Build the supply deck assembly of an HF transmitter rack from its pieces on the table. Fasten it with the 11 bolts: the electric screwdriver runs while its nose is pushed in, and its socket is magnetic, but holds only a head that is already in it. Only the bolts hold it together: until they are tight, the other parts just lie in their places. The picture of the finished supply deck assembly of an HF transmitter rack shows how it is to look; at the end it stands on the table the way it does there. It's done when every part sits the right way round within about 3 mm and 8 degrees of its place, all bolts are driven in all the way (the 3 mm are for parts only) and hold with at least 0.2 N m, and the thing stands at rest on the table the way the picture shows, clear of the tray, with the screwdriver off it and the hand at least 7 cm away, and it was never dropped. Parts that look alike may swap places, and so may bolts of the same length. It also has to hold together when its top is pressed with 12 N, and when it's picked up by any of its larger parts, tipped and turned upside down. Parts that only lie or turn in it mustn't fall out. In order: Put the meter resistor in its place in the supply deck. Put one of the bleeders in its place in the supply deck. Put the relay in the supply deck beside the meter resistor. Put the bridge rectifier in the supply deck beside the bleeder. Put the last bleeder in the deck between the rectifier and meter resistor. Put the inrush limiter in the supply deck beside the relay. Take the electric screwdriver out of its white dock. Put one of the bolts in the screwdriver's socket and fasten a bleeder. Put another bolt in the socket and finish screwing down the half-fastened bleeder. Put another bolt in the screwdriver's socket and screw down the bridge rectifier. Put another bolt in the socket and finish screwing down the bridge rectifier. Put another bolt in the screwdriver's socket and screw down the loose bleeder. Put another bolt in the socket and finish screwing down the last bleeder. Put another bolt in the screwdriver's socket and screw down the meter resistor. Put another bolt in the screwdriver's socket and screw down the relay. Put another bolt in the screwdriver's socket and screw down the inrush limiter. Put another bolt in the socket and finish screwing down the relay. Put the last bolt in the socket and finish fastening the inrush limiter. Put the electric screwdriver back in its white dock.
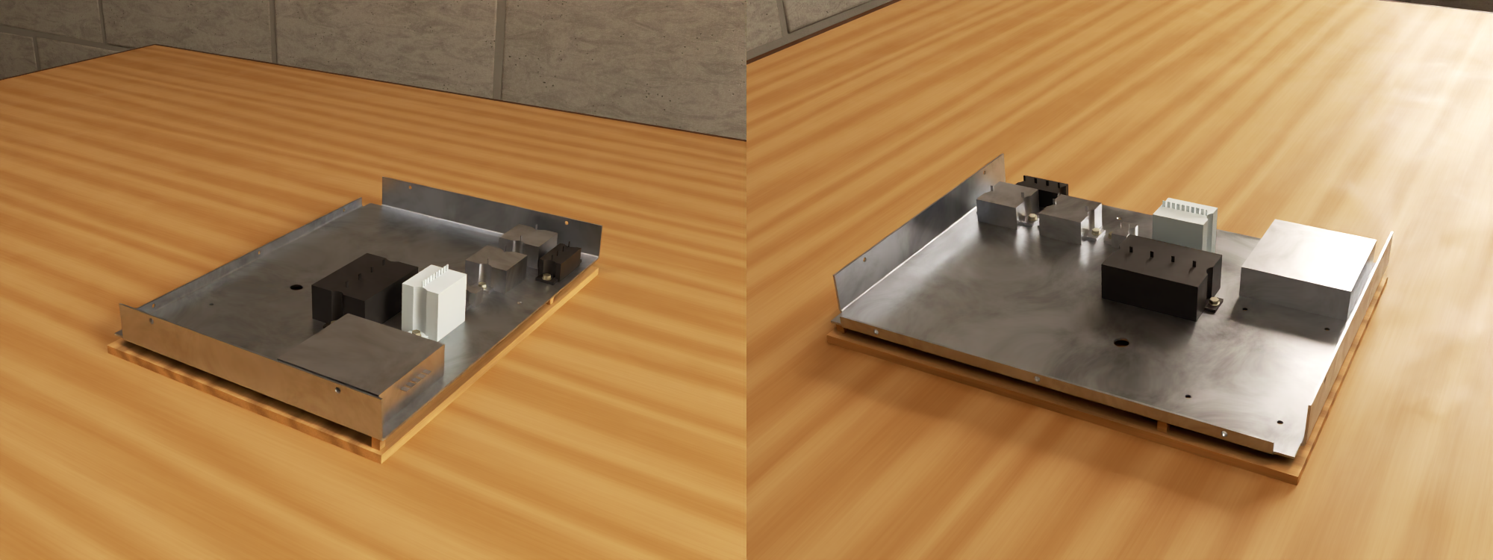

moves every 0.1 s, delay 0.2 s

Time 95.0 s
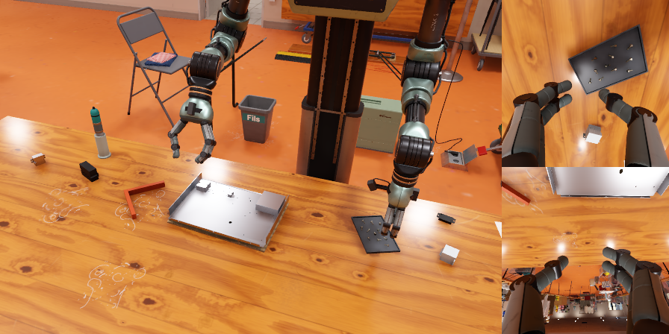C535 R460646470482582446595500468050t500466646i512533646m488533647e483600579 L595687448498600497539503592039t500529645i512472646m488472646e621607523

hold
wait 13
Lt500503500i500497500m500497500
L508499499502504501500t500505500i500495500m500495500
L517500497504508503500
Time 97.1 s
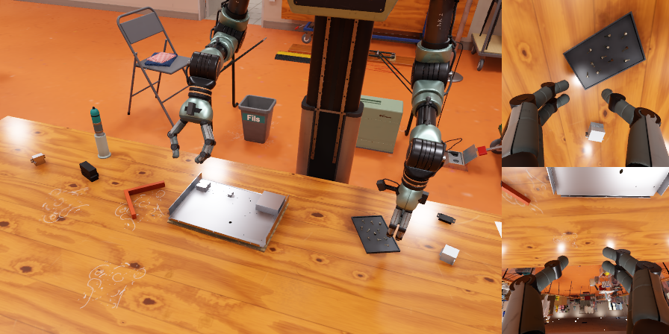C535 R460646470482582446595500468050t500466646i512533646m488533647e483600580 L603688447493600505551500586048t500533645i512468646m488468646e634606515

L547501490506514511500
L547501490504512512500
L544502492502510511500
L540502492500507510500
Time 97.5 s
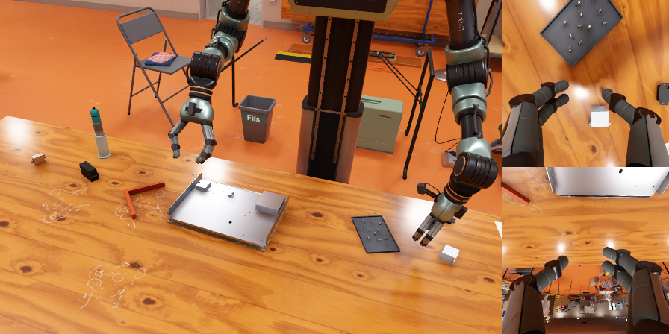C535 R460646469482582446595500468050t500466646i512533646m488533647e483600580 L622689443480596519570500572049t500533645i512468646m488468646e651600502

L528505496499504507500
L515509498499502504500
L506508501499501502500
hold
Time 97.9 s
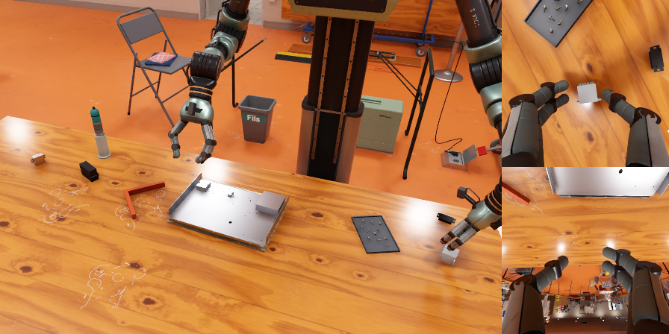C535 R460645469482582446595501468050t500466646i512533646m488533647e483600580 L637691440470593521575509565049t500533645i512468646m488468646e656596496

hold
hold
L500499501
hold
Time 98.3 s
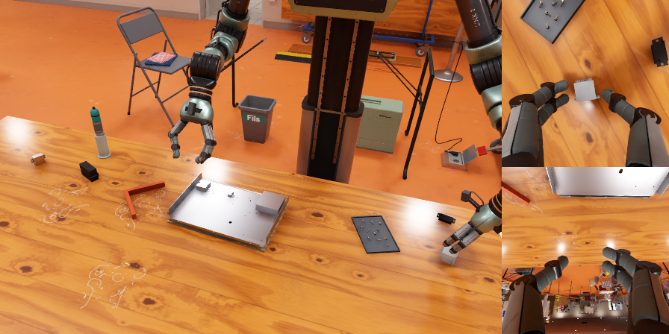C535 R460646469482582446595501468050t500466646i512533646m488533647e483600580 L637692440469593521575511565049t500533645i512468646m488468646e655596495

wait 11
L500500501
L497508502499500500500
L493516504498501500500
L491519505
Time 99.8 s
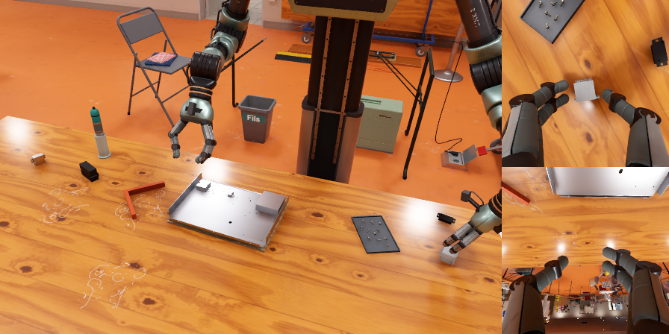C535 R460646469482582446595501468050t500466646i512533646m488533647e483600579 L637692440469593521575511565049t500533645i512468646m488468646e655596495

L493517504
L495514503
L497510503
L498504502
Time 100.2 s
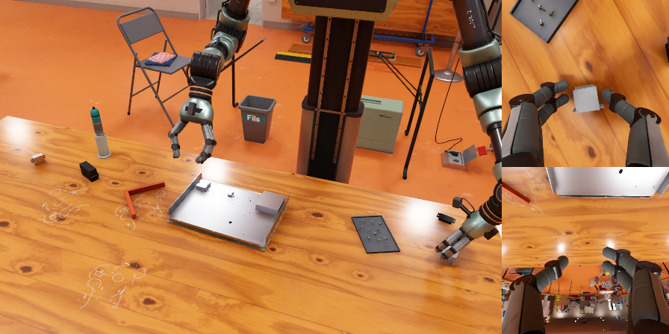C535 R460646469482582446595501468050t500466646i512533646m488533647e483600579 L634701441469593520576512564049t500533645i512468646m488468646e649599494

L499501501
hold
L500499501
hold
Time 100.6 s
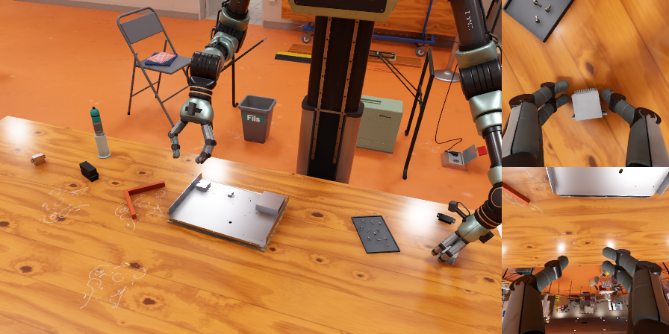C535 R460646469482582446595501468050t500466646i512533646m488533647e483600579 L634703441469593520576512564049t500533645i512468646m488468646e648600493

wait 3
Lt500492500i500508500m500508500
Lt500488500i500511500m500512500
Lt500488500i500511500m500512500
Lm500507500
Lt500499499i500499500m500501499
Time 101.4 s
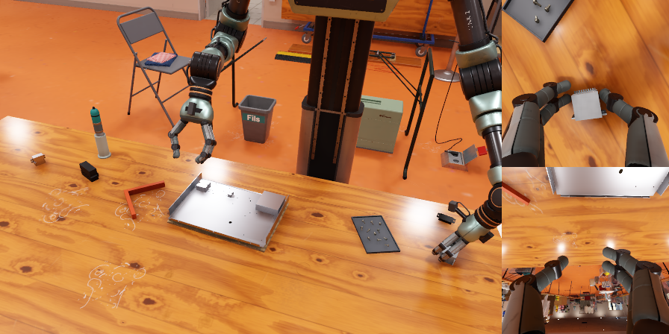C535 R460646469482582446595501468050t500466646i512533646m488533647e483600579 L633703441469593520576512564037t500527645i512473646m488474646e648600493

Lt500496498i500499500m500504498
Lt500494497i500501499m500506498
hold
L500499501t500492498i500505499m500509498
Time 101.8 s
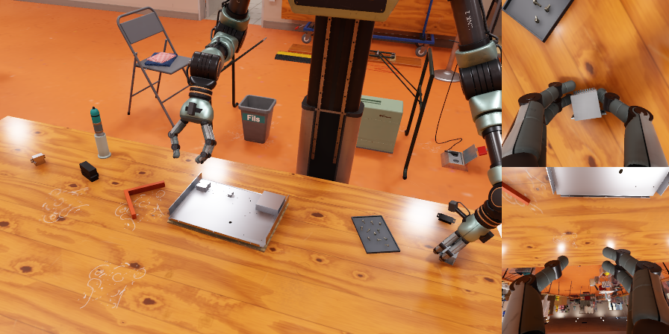C535 R460646469482582446595501468050t500466646i512533646m488533647e483600579 L634703442469593520576512564030t500524645i512477646m488475647e648600493

hold
hold
Lm500510498
hold
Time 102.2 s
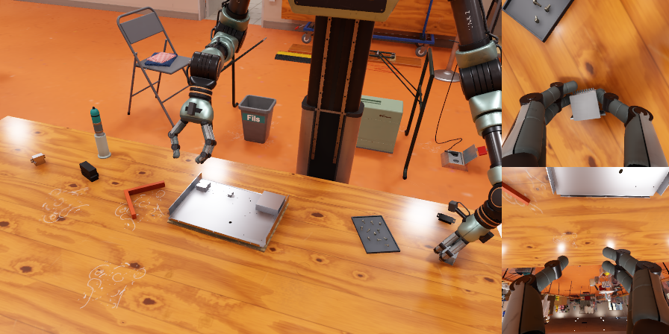C535 R460646469482582446595501468050t500466646i512533646m488533647e483600579 L634703442469593520576512564026t500522645i512482645m488475647e648600493

Li500501500m500511497
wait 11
R501500500500502498500t500502500i500499500m500499500 L500495501
R505501496500507493500t500508498i500494499m500494499 L500487501
R508502492500512487500t500516496i500488498m500488497 L501476500m500511497
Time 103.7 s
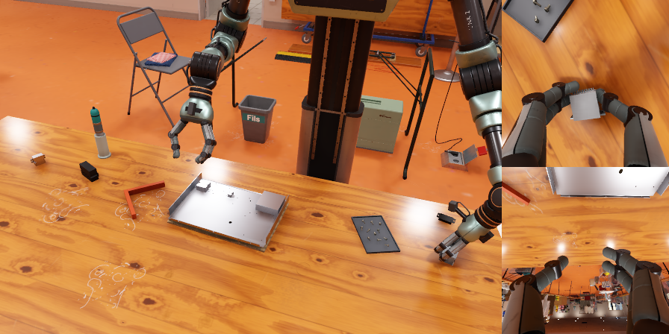C535 R460646469482582446595500468050t500466646i512533646m488533647e483600579 L634703442469593520576512564026t500522645i512483645m488475647e648600494

R512503489500517482500t500520494i500485497m500484496 L501466500
R514504487500521479500t500496502i500501501m500502501 L493463500499499502500
R515505486500523477500 L480469498499498505500
R515506485501523476500i500508502 L468477494499497507500
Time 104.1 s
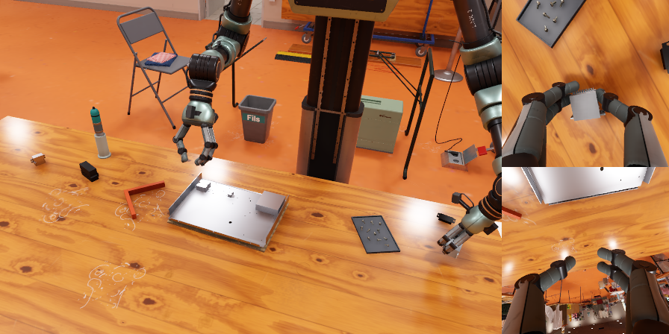C535 R464647465489585449584481450021t500483641i512521644m488520644e487604572 L633692441469593519576512564026t500522645i512483645m488475647e657596500

R514506484502523476500t500495501 L459485491499496508500
R514505484502523476500 L455491490498495508500
R514505485503523477500 L456494490498496508500
R515505486504524476500 L455494490498496509500
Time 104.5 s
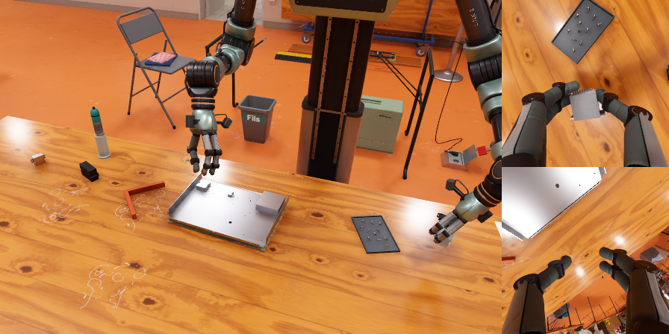C535 R471650458501588452552459425042t500470646i512529646m488529647e490606562 L619683438459590516571520567026t500522645i512483645m488475647e654598501

R515505486504524476500 L457494491498496509500
R515504485504523476500 L457494491498496508500
R514505484505523476500 L455494491498497508500
R514505485506522476500 L455493490498497509500
